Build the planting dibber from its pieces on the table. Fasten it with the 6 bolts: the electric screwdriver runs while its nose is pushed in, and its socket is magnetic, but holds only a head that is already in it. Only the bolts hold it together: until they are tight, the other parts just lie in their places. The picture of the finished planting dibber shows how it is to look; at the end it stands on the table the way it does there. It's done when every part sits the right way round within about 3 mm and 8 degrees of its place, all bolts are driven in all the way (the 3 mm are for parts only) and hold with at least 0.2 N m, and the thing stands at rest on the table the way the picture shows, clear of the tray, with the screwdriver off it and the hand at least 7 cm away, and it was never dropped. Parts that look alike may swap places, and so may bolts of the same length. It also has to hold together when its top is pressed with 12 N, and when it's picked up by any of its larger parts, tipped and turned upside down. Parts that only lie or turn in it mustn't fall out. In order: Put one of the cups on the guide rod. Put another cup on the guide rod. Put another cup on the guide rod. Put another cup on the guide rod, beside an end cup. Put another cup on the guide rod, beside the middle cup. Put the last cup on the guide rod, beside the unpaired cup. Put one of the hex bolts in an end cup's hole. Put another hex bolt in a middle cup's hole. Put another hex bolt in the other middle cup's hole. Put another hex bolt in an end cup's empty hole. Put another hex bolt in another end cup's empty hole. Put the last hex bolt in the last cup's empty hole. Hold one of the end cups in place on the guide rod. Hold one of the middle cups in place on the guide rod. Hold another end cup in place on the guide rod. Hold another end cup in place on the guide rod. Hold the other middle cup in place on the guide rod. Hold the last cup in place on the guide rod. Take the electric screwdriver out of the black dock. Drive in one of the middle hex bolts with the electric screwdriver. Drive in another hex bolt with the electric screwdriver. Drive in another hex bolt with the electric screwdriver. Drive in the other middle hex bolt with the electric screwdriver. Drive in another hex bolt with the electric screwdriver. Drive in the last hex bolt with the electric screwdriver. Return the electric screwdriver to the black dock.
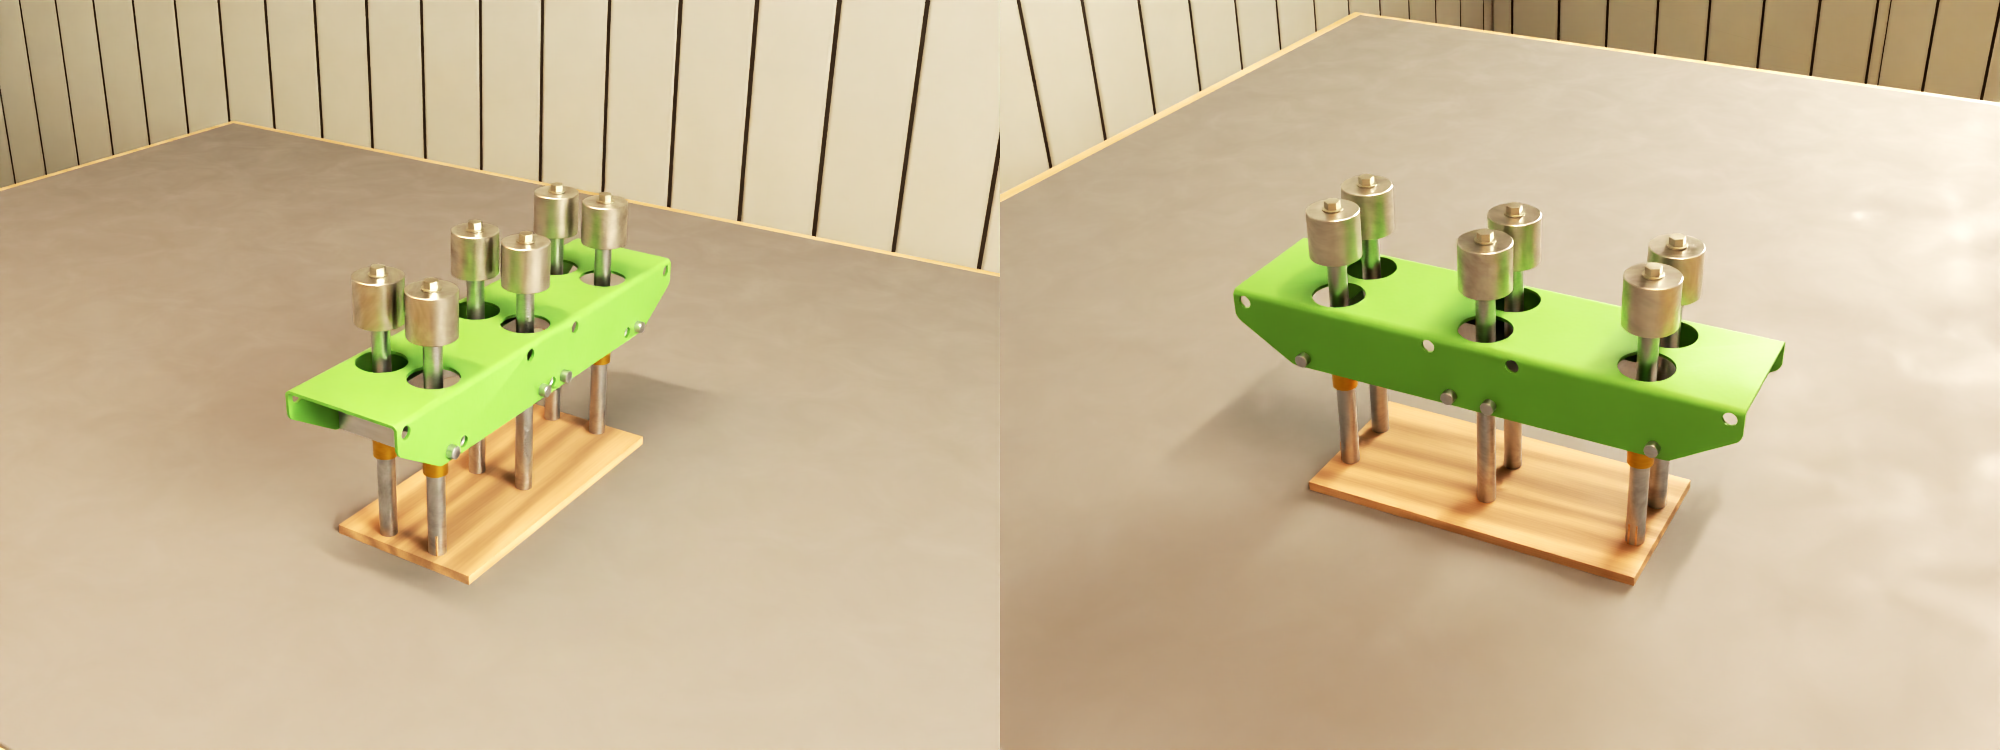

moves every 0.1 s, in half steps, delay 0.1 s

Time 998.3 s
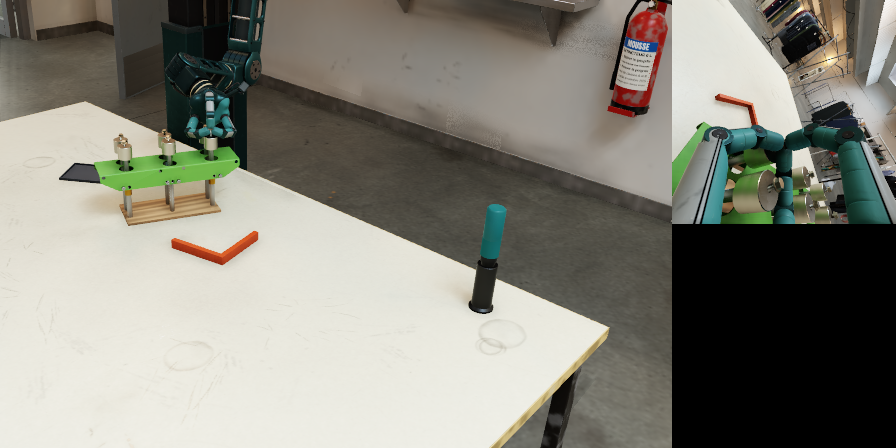C527 R441652651515517403416451478003t500491635i509505635m492505635e448647760

Ri490492491m509497494
Ri490492491m509497494
Ri490492491m509497494
Ri490492491m509497494
Ri490492491m509497494
Ri490492491m508497494
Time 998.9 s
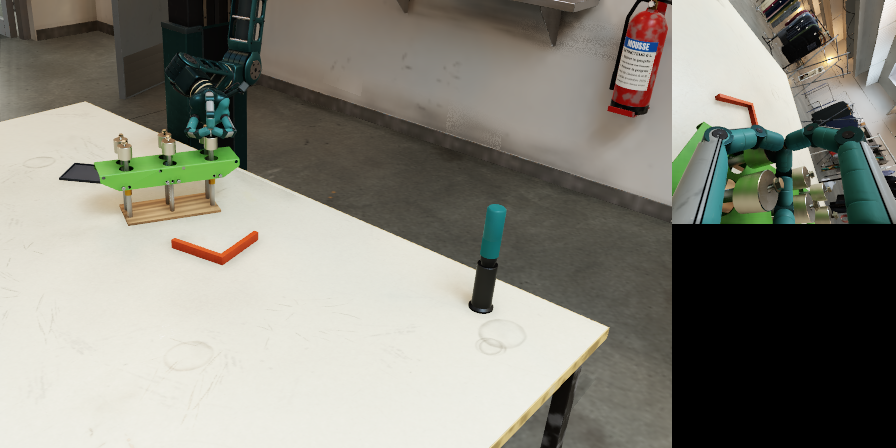C527 R441652651515517403416451478003t500491635i509505635m492505635e448647760

Ri490492491m508497495
Rt500504498i492493494m506499497
Rt500502498i494495495m504500498
Rt500501499i495495496m502501499
Ri496496496m502501499
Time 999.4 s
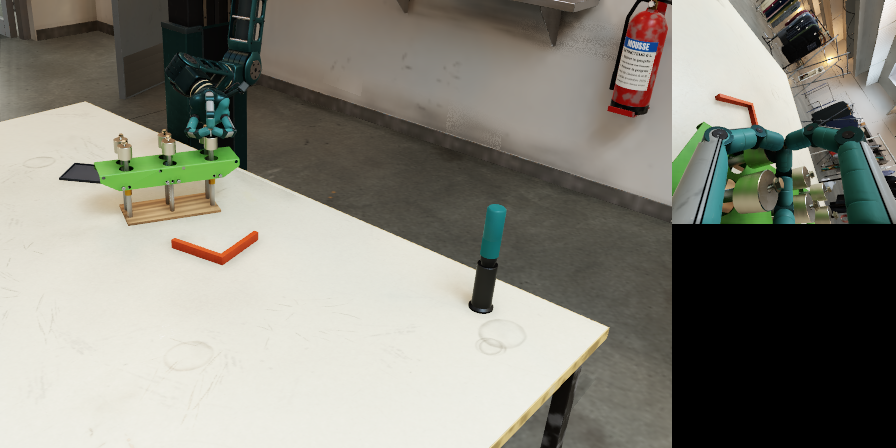C527 R441652651515517403416451478003t500490635i510506635m492505635e448647760

Rt500501500i497496497m501502500
Ri497497498m501502500
Rt501500500i498497498m501502500
Ri498497498m501501500
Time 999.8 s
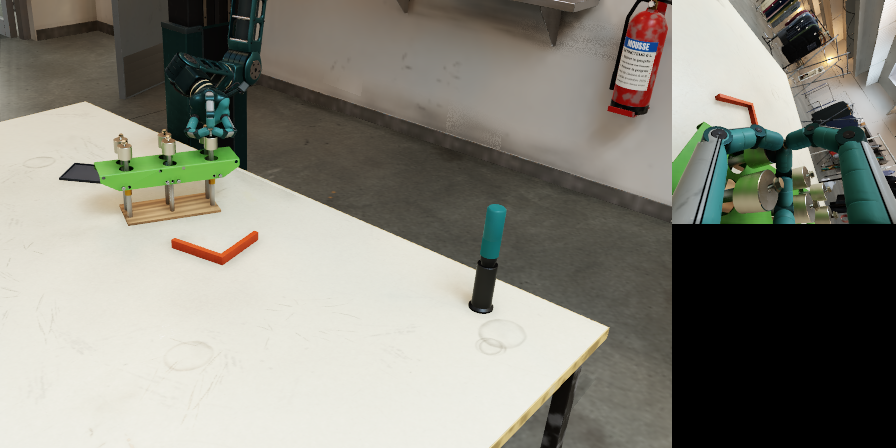C527 R441652651515517403416451478005t500490636i510506635m491505635e448647760

Ri499498499m501501500
Ri499500500
Rt500499500i501500500m499500500
Rt500498500i501501500m498501500
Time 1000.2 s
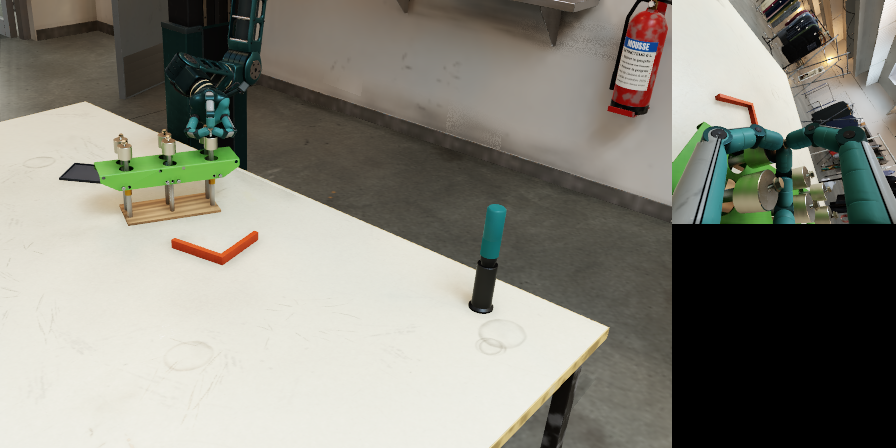C527 R441652651515517403416451478006t500489636i511506636m491505635e448647760

Rt500497500i502501499m497502500
hold
hold
Ri499500500
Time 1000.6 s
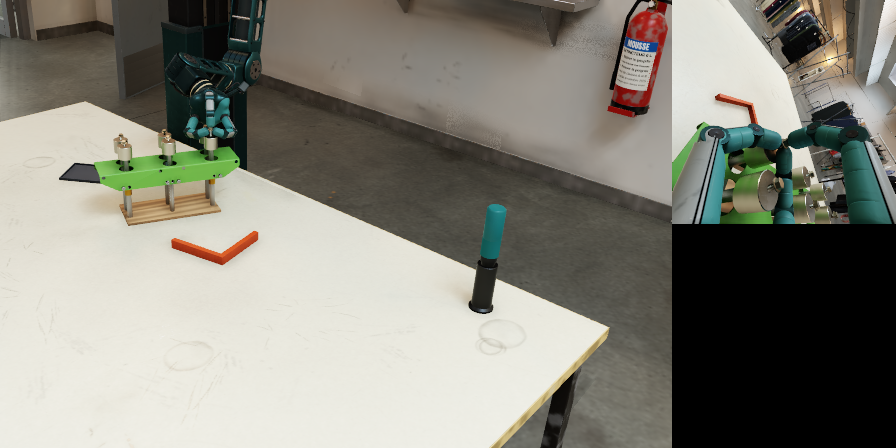C527 R441652651515517403416451478010t500487635i512507635m489506635e448647760

Rt500497500i501500500m497502501
hold
Rt500494501i503502500m494503501
R500500500t500494502i503502501m494503502
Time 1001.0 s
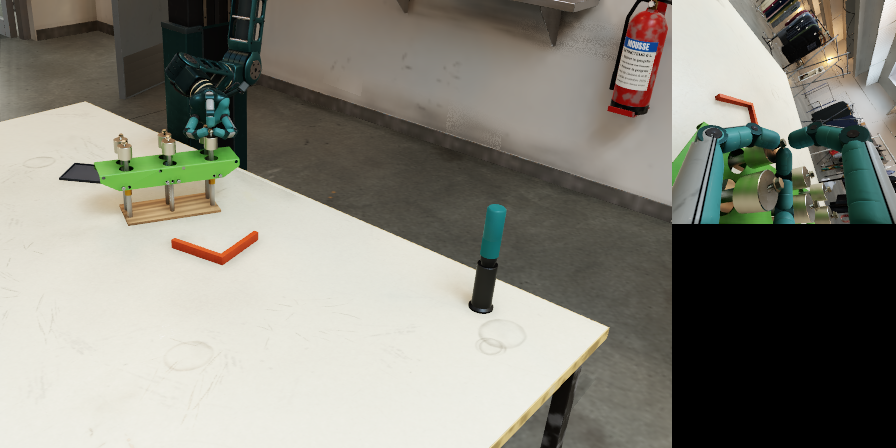C527 R441652651515517403416451478013t500485635i513507635m488507635e448647760

R500498500t500493502i503502501m494504502
R500496500m495503502
R500492500
R498490501t500501500
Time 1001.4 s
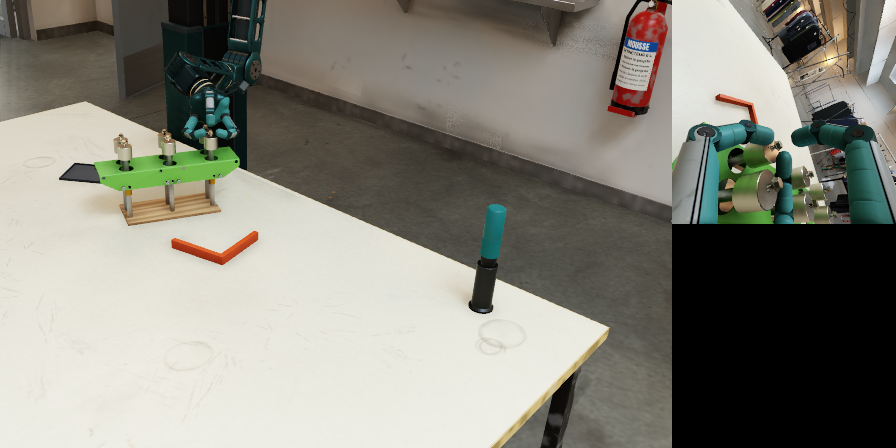C527 R441652651515518403416451478024t500478637i516509636m482511637e448647760

R498492501t500503500m502499500
Rm503498499
hold
hold
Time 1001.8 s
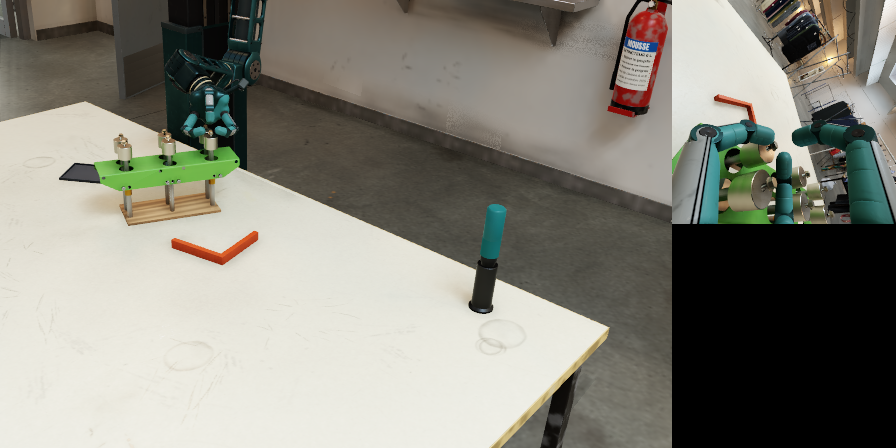C527 R441651651515518403416451478023t500480637i516509636m481511637e448647760

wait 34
R501498502
R500486504502502499500
R500470507
R499458510509510492500
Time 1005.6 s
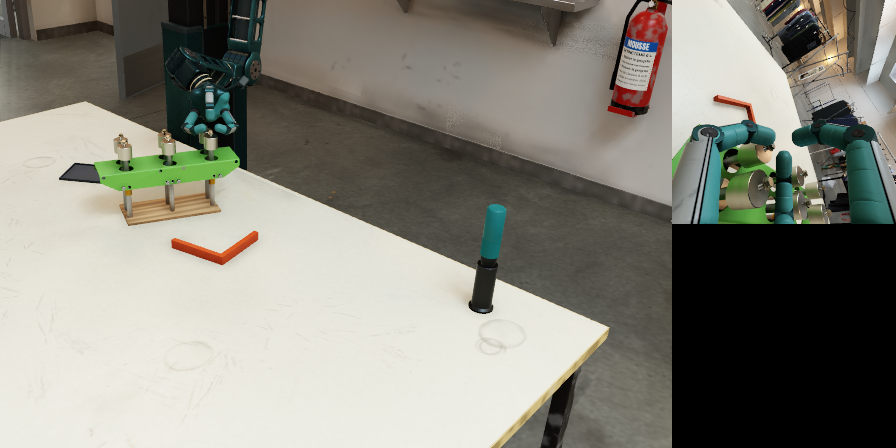C527 R441649652514518403415451479022t500480637i516509636m483510636e448647760

R499452510518524484500
R501458509526532477500
R503470505530536472500
R503480501532540471500
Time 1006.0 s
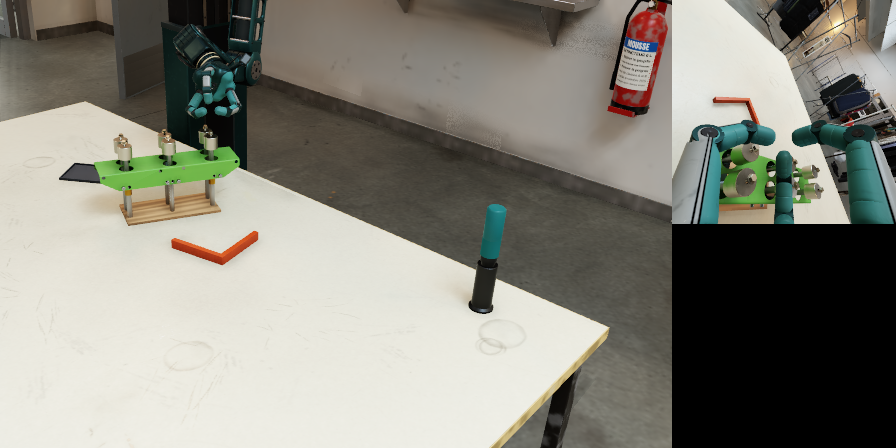C527 R441640654500532405407465488022t500480637i516509636m483510636e448647760

R502486499532540471500
R502488499532538471500
R502490499532538471500
R502494499532540471500
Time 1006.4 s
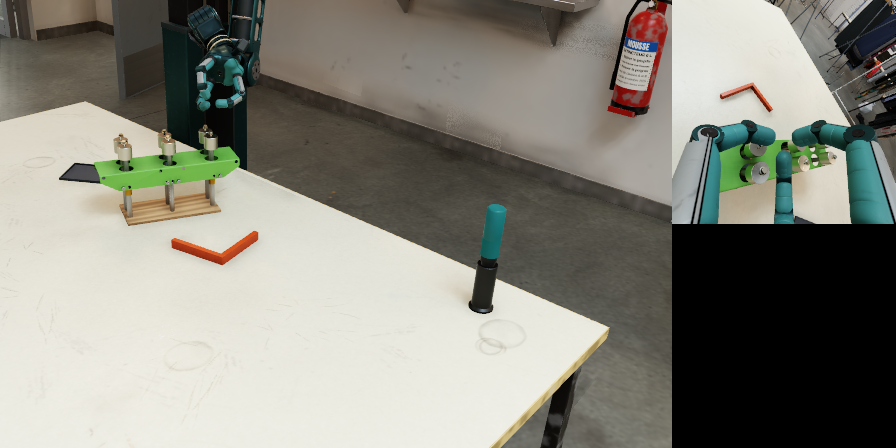C527 R441637654483555418402486510022t500480637i516509636m483510636e448646753

R502496496532540471500
R502498496532540471500
R501500497532538471500
R500500496532538471500
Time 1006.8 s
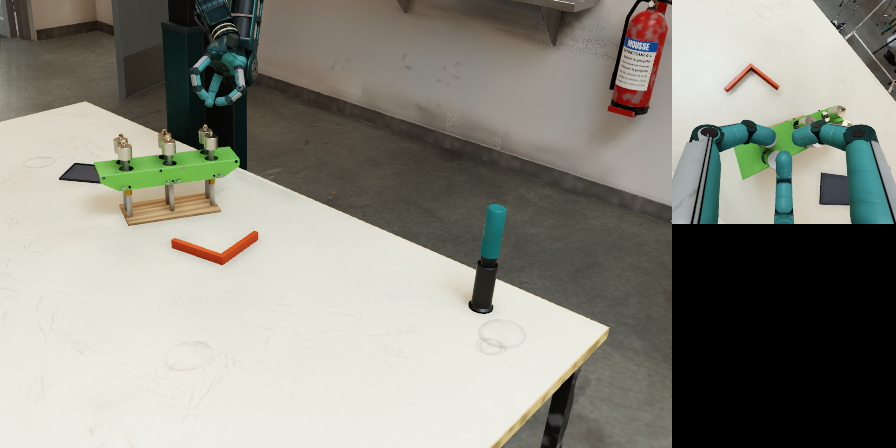C527 R441637654476576440407500537022t500480637i516509636m483510636e448642741

R500502496532540471500
R500504496532540471500
R500506496532538471500
R500506496532538471500
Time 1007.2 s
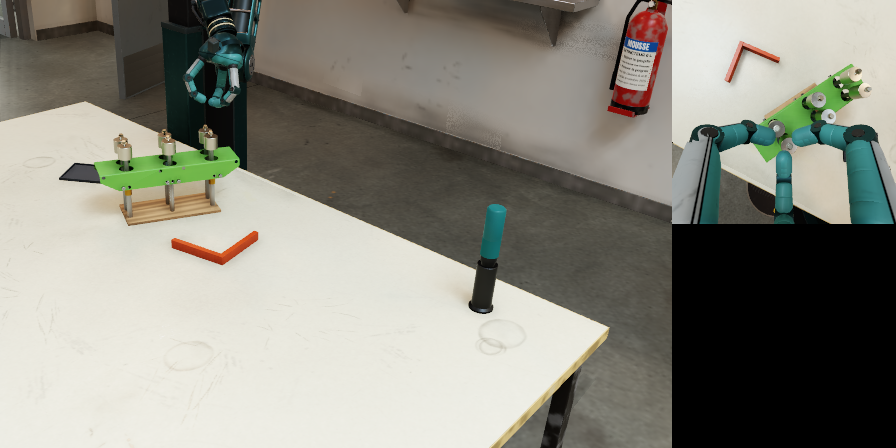C527 R441639654480592467423507563022t500480637i516509636m483510636e447636730

R500508496533538473500
R500510496529534475500
R500514496524530478500
R499514498517524485500
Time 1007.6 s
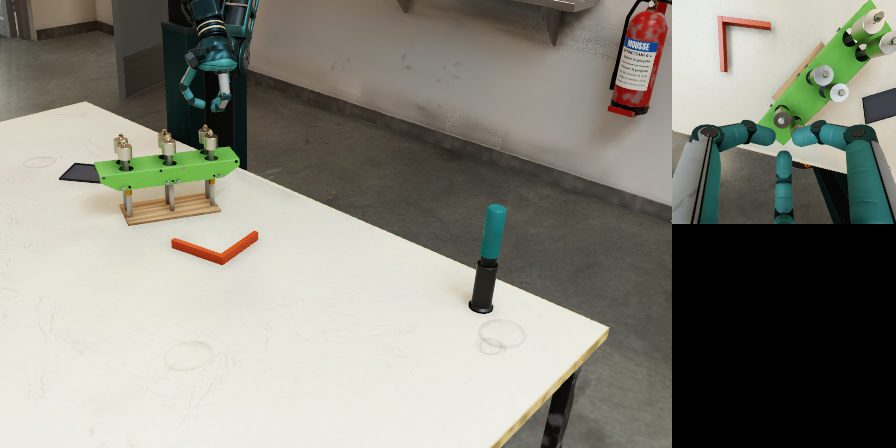C527 R441641653494600492443503582022t500480637i516509636m483510636e444629721

R499516498512516488500
R500512500506508494500
hold
R500500500500500500500
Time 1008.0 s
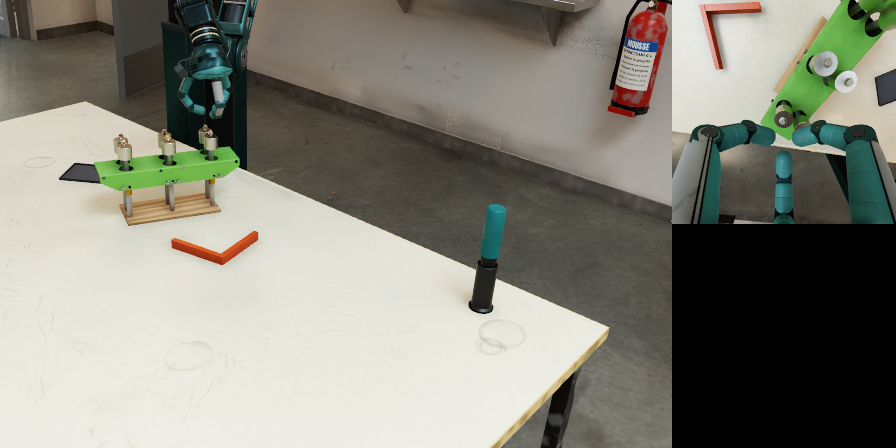C527 R441644653500600501452500588022t500480637i516509636m483510636e443627719

hold
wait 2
Rt500495504i505503505m496502505
Rt500478514i520511515m481511515
Rt500454517i540523518m460523518
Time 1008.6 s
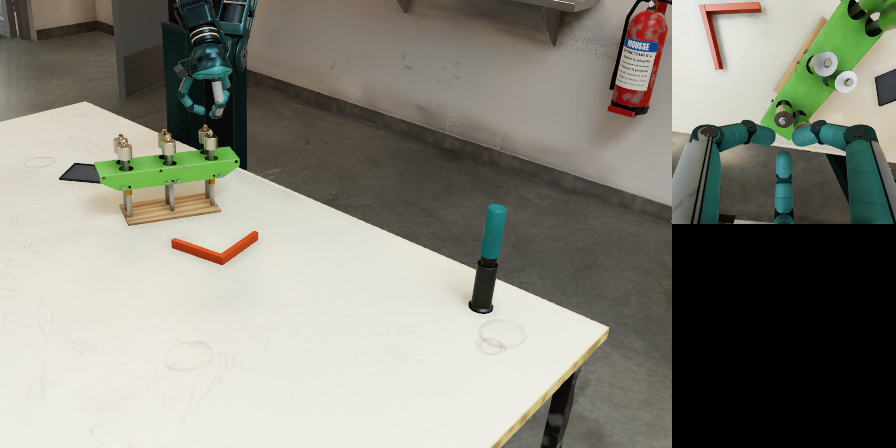C527 R441644653501600501452500588023t500480638i517510637m482510637e443627719

Rt500445511i549528511m451528511
Rt500461503i536521503
Rt500477497i522513497m479512497
Rt500491498
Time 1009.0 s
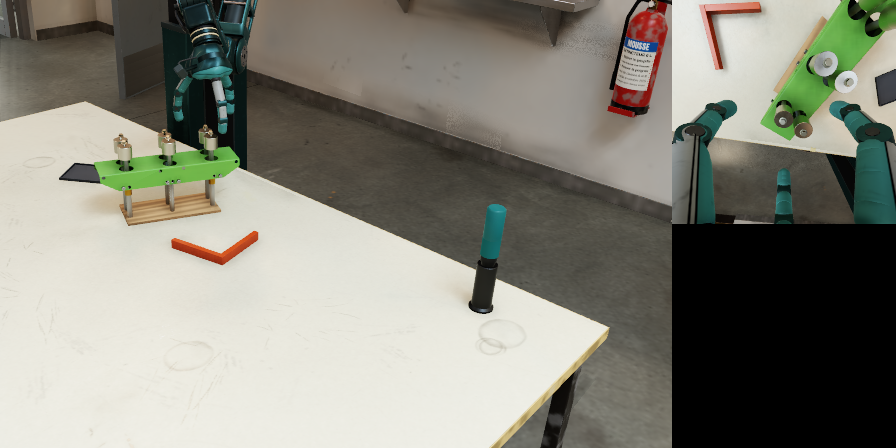C527 R441644653501600501452500588133t500425655i564537655m435537655e443627719

hold
hold
hold
Rt500506500i498499500m502499500
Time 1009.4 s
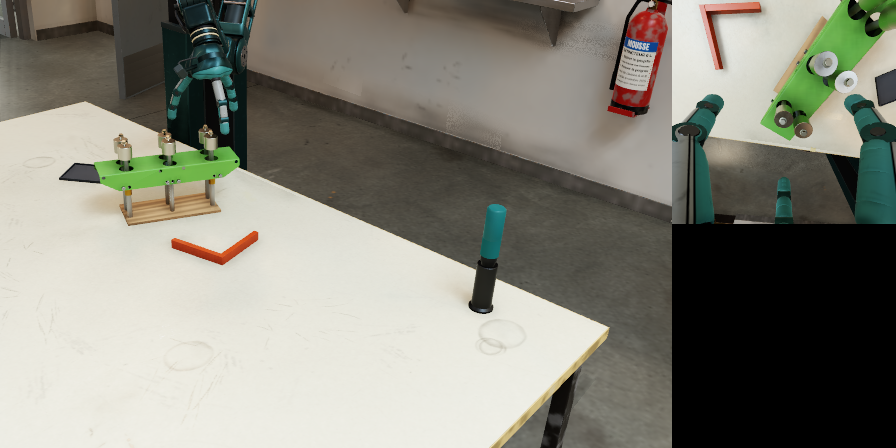C527 R441644653501600501452500588148t500416653i573542652m428542653e443627719

R500502500t500512500i493496500m507496500
R500504500t500512500i490494500m510494500
R500506500t500509500i490494500m509495500
R500510500t500506500i490494500m509495500
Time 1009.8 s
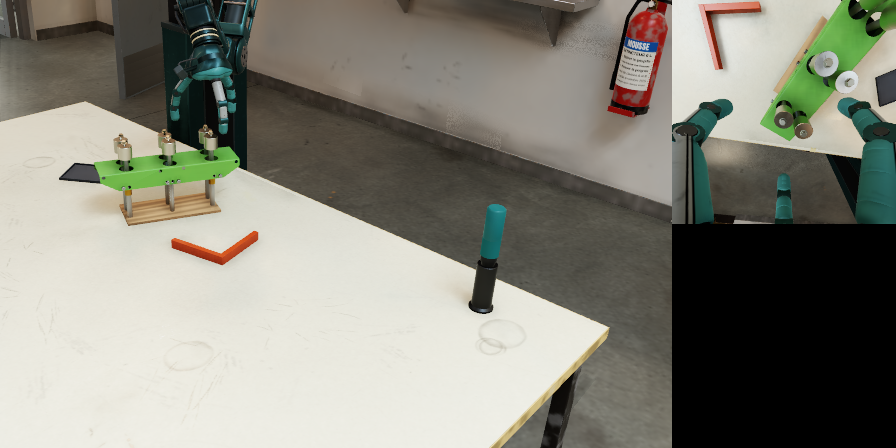C527 R441644653501600501452500588131t500428653i565537653m436537653e443628719

R500510500t500505500i490494500m509495500
R502510499t500504500i490494500m509495500
R502508499498500501500t500505500i490494500m509495500
R500508500t500507500i490494500m509495500
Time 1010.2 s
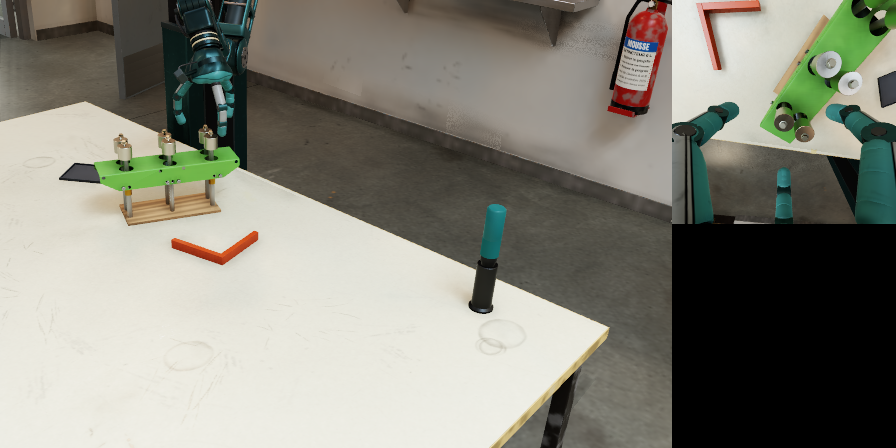C527 R441646653501600500452500588109t500434653i553531653m446531653e443628720

R500508500t500508500i490494500m510495500
R500508500t500508500i490494500m510494500
R500506500t500508500i490494500m510494500
R500504500t500508500i490494500m510494500
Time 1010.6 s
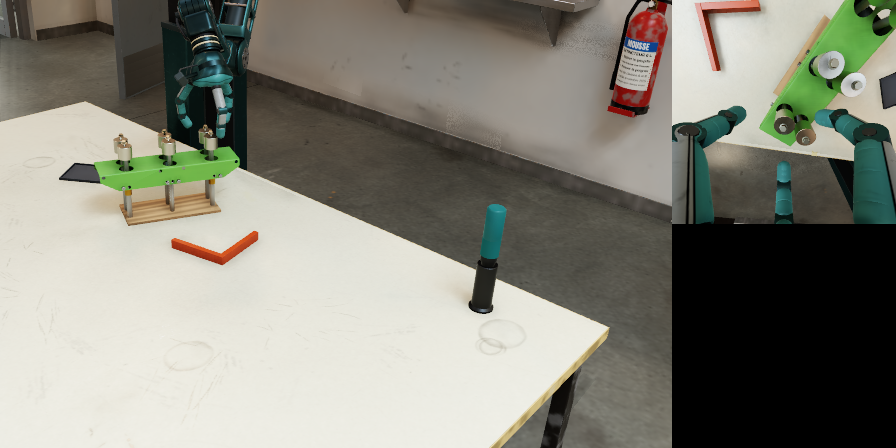C527 R441648653500600500452500588086t500443653i541524653m457525653e444629721

Rt500508500i489494500m511494500
R500502500t500510500i489494500m511494500
Rt500512500i495497500m510494500
Rt500512500i495497500m505497500
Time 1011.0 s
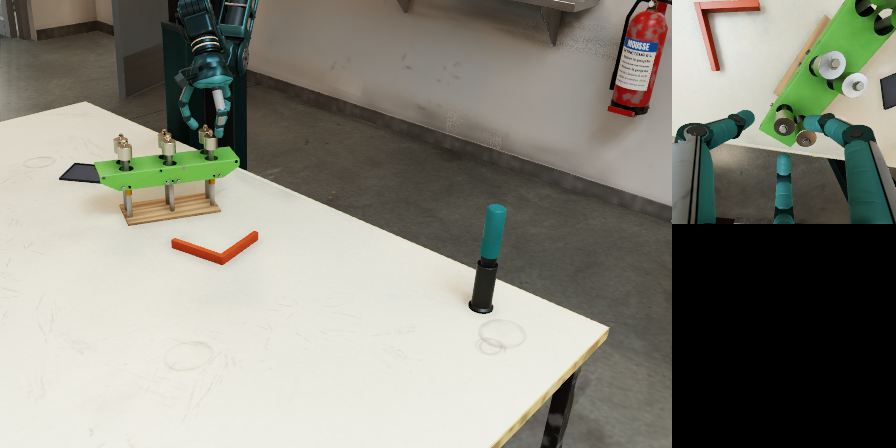C527 R441649653500600500452500588060t500454653i529517653m470518653e444629721

Rt500513500m504498500
Rt500502499i496498499m504498499
Rt500503499i494497498m506497498
Rt500502499
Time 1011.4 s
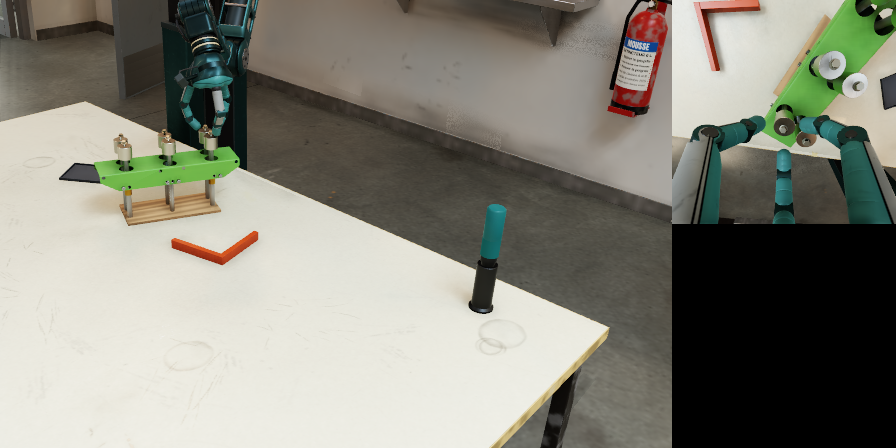C527 R441649653500600500452500588045t500465653i525515652m475514653e444629721

hold
hold
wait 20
R500506500t500503499i497498499m503498499
R501518502t500505498i494497498m506497498
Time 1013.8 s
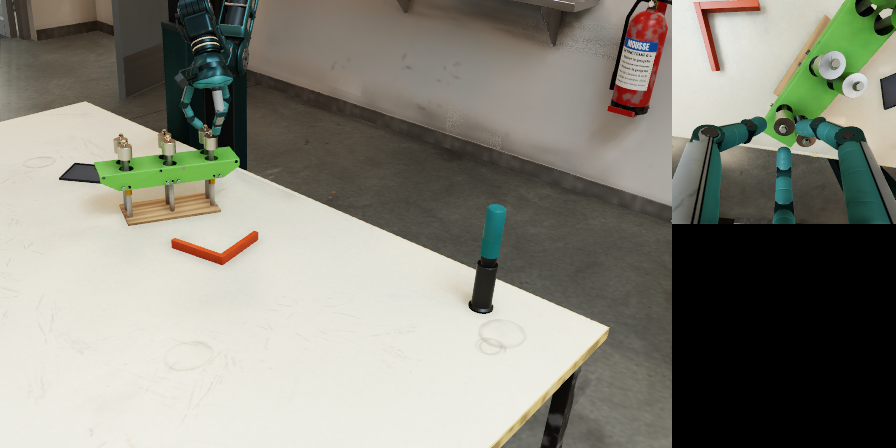C527 R441649653500600500452500588037t500468652i521512651m479512651e444629721

R501526502
R501528502t500500501i506504502m494504502
R498522501
R498514501500502500500
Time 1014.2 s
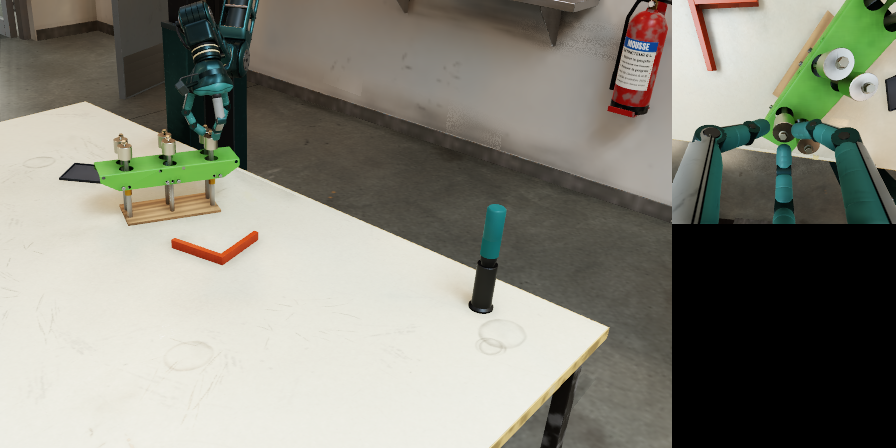C527 R441653653500600500452500588029t500472650i517510650m483510650e444631723

R500508500t500500501
R500506500
hold
hold
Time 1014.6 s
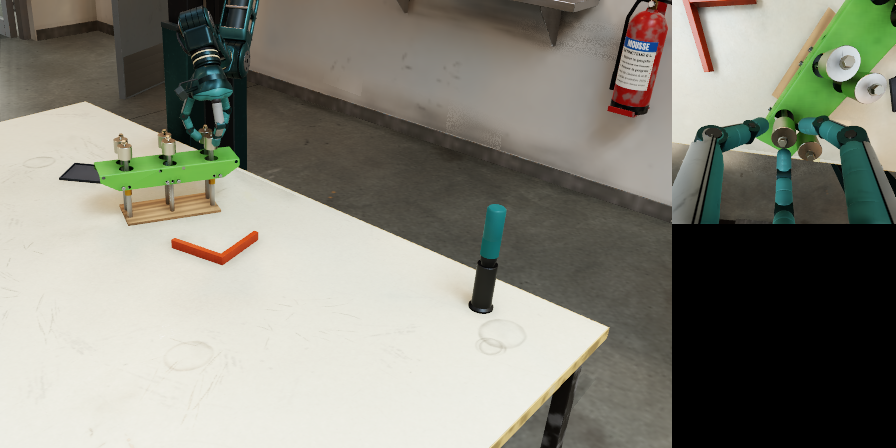C527 R441656653500600500453500588041t500471652i525514652m475514652e444632724

Rt500502500i499500500m501499500
Rt500505500i497498500m504498500
Rt500505500
Rt500505500i497498500m504498500
Rt500505500i496498500m504498500
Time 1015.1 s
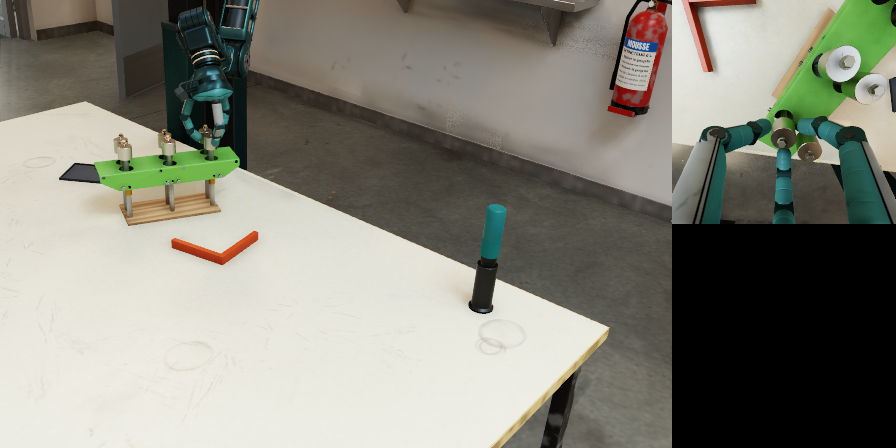C527 R441656653500600500453500588035t500475652i523513652m478513652e444632724

Rt500505500m504498500
Rt500505500i496498500m504498500
Rt500499500i496498500m499500500
Rt500503499i498499499m503498499
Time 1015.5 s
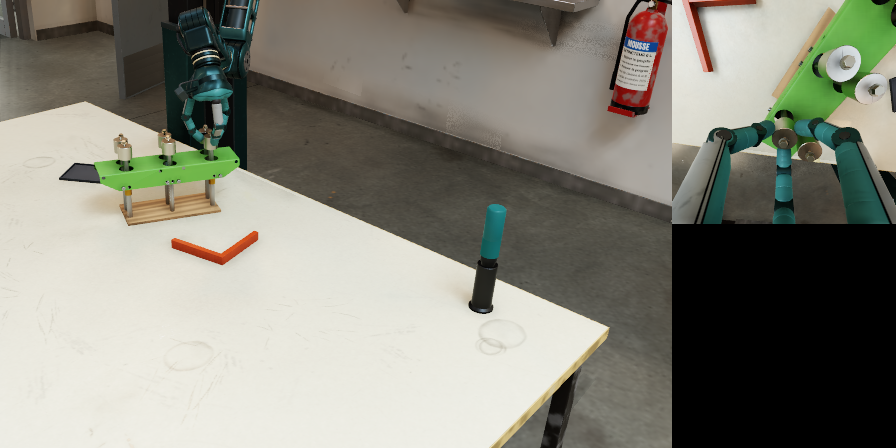C527 R441656653500600500453500588028t500479653i520512652m480511653e444632724

Rt500507497i494496497m508496496
Rt500510496i491495496m511493495
Ri491495496
hold
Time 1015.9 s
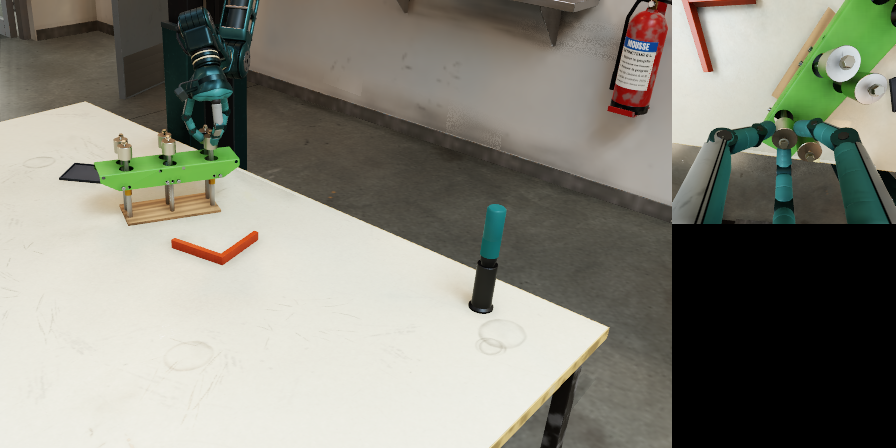C527 R441656653500600500453500588026t500480653i519511652m481511652e444632724

hold
hold
hold
hold
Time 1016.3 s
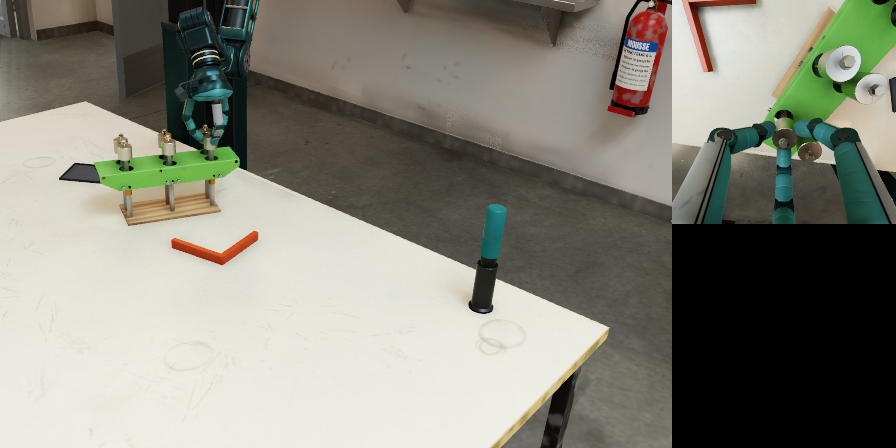C527 R441656653500600500453500588025t500480652i519511652m481511652e444632724

hold
hold
hold
hold
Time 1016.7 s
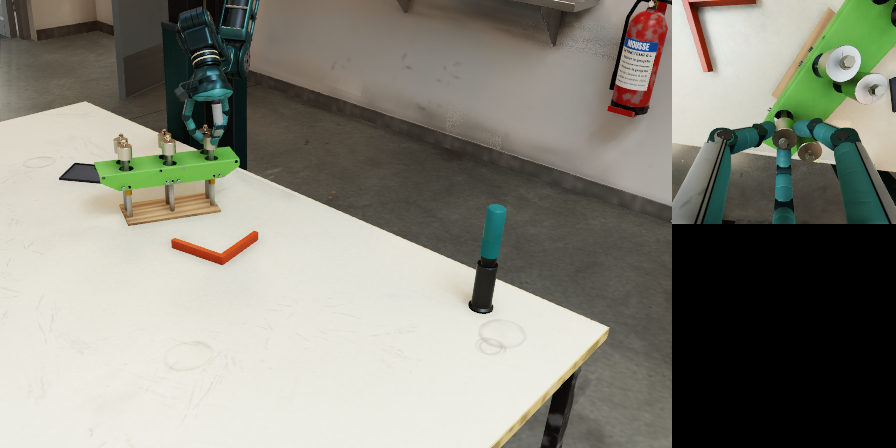C527 R441656653500600500453500588025t500480652i519511652m481511652e444632724

hold
Rt500507497
hold
hold
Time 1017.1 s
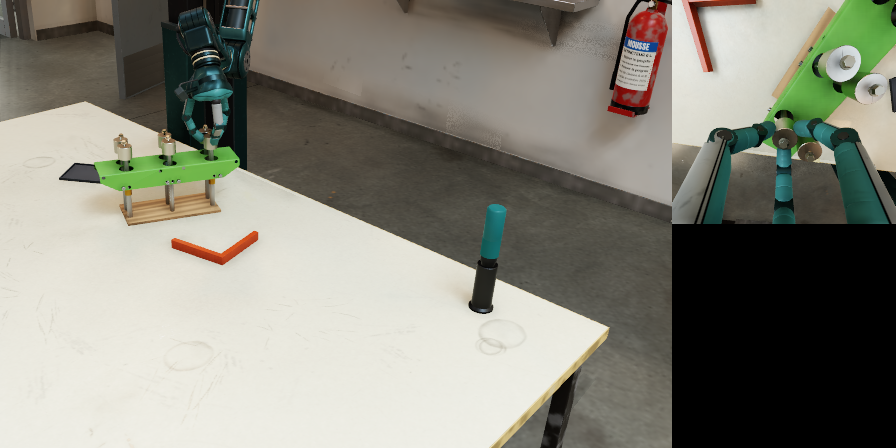C527 R441656653500600500453500588025t500480652i519511652m481511652e444632724

hold
hold
hold
hold
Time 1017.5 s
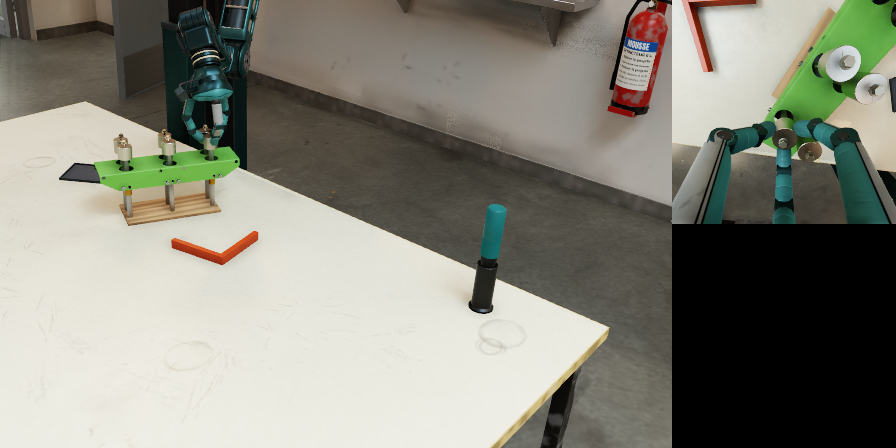C527 R441656653500600500453500588025t500480652i519511652m481511652e444632724

hold
hold
hold
Rm509494496
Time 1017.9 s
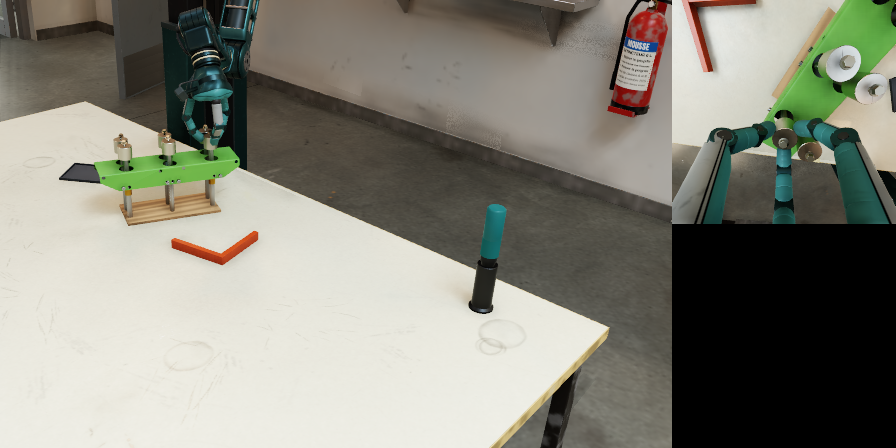C527 R441656653500600500453500588025t500480652i519511652m481511652e444632724

hold
hold
R502498499
hold
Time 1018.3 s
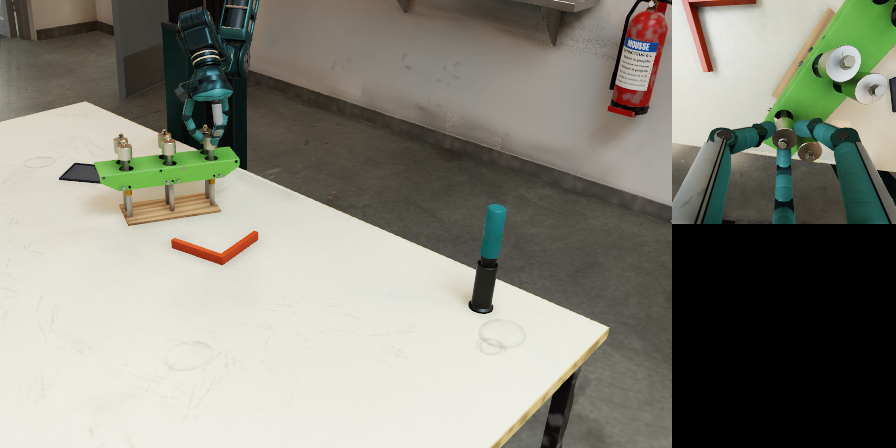C527 R441656653500600500453500588026t500480652i519511652m481511652e444632724

R502498499
R502498499
R503498498
hold
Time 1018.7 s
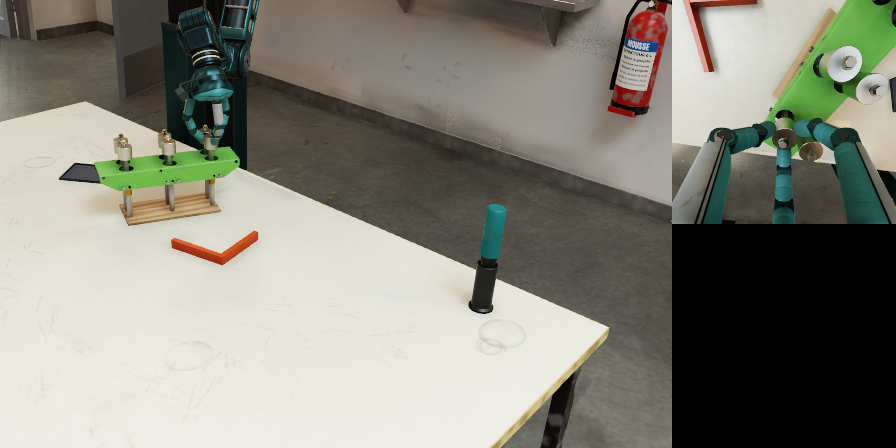C527 R441656653500600500453500588026t500480652i519511652m481511652e444632724

R502500503
R500500504
R499500505
R497500502
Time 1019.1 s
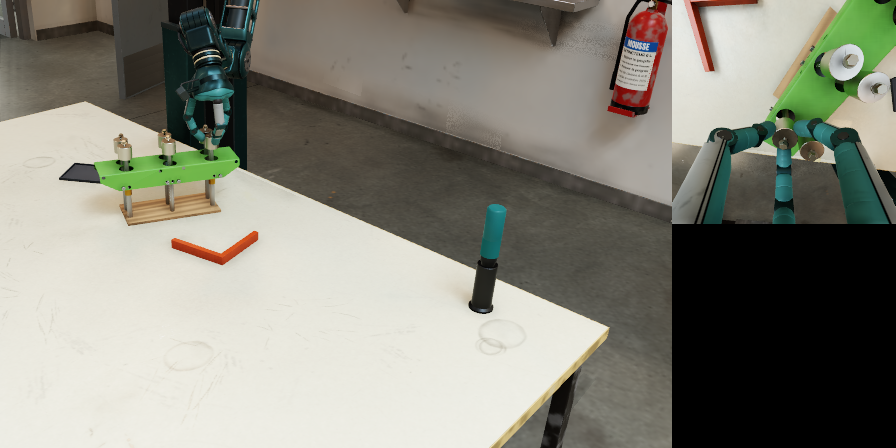C527 R442656653500600500453500588026t500480652i519511652m481511652e445632724

R496500500
R496500498
R498500497
R502500496
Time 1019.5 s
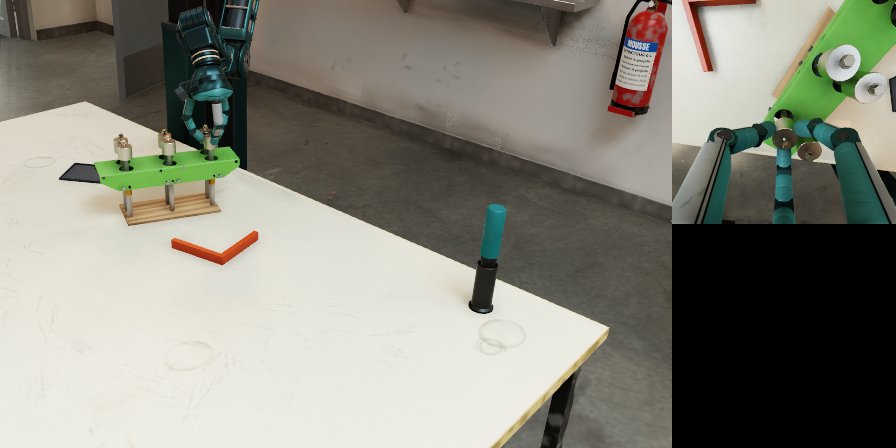C527 R441656653500600500453500588025t500480652i519511652m481511652e444632724

R503498498i491495496
R504498500
hold
R502498503
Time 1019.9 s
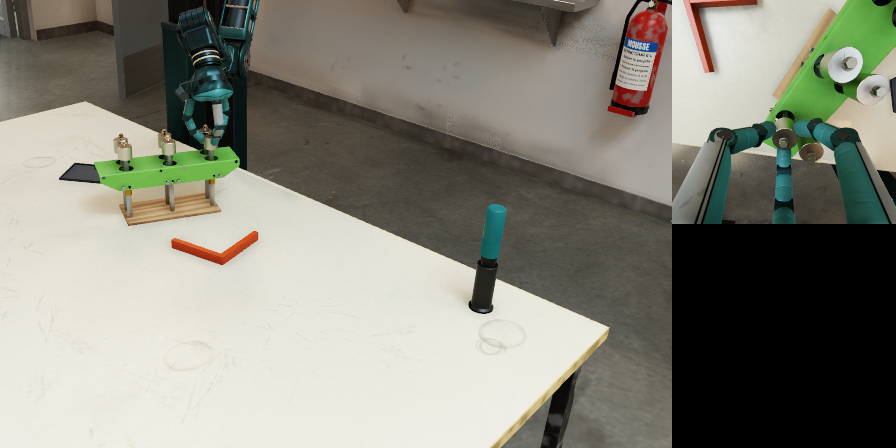C527 R441656653500600500453500588025t500480652i519511652m481511652e444632724

hold
R499500503
R498500501
hold
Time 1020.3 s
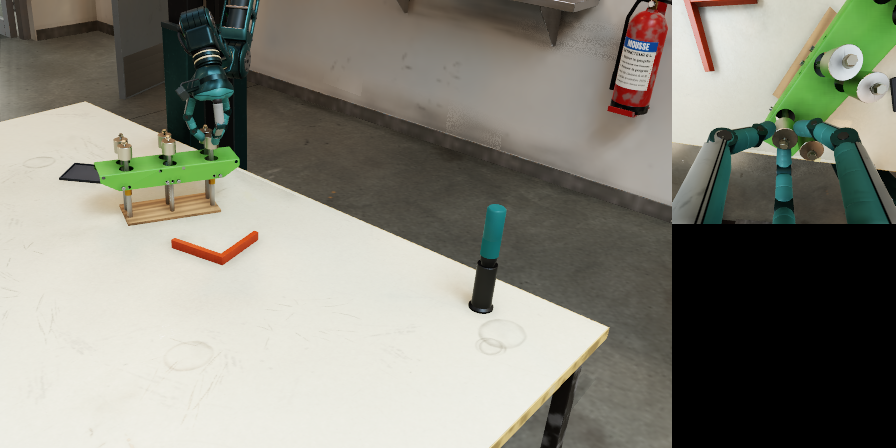C527 R441656653500600500453500588025t500480652i519511652m481511652e445632724

R499500498
hold
R500502500
hold
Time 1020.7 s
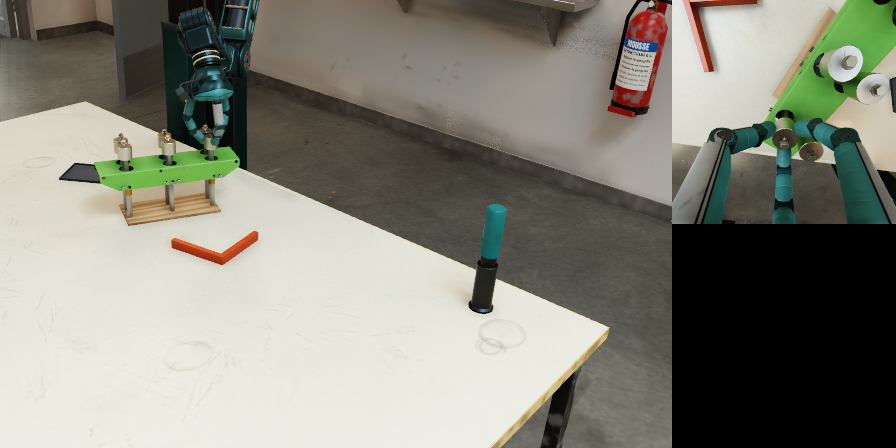C527 R441656653500600500453500588025t500480652i519511652m481511652e444632724

R500500500i490495495
Ri490495496
Ri491495496
hold
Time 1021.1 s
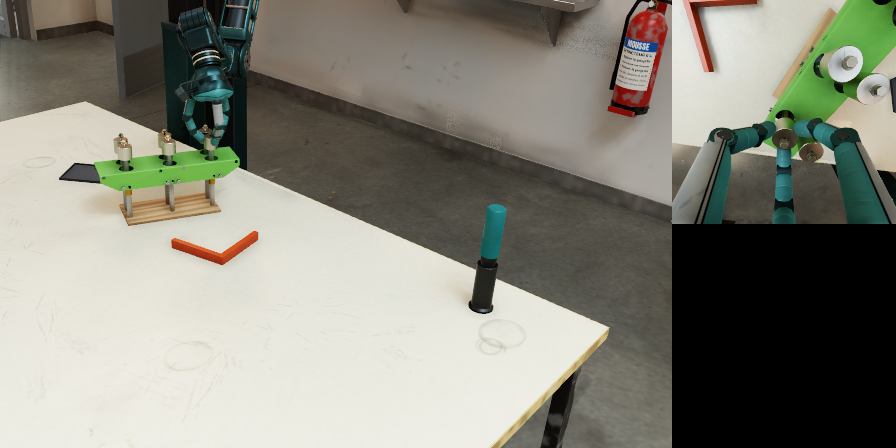C527 R441656653500600500453500588025t500480652i519511652m481511652e444632724

hold
hold
hold
Ri491496496
